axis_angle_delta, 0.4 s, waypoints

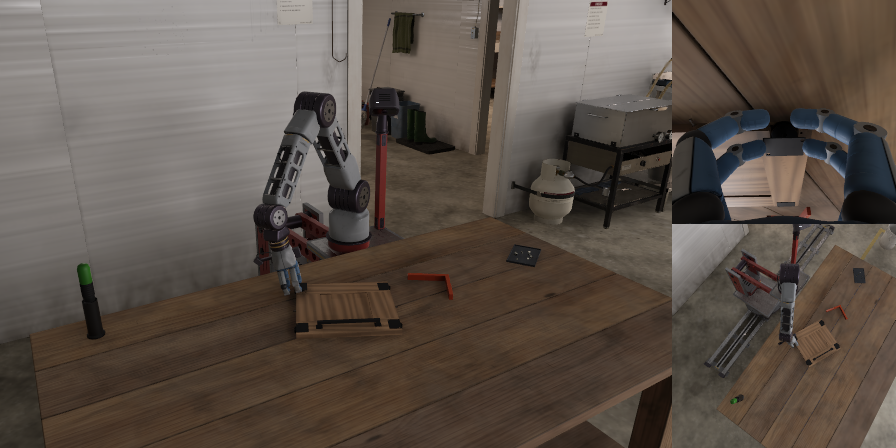R 608 -374 18, 10 22 -97, -90 44 0, 18, tips 18 -20 128, 18 14 128, -18 27 131, -18 -27 131. Base. Camera 2023 -1037 881, -80 46 -38, 50 87 0

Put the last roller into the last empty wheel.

position: 0.0 0.0 -0.4; index: 0.0 0.0 0.0; middle: 0.0 -0.9 -0.3; ring: 0.0 1.0 -0.4
base: 0.0 0.0 0.0
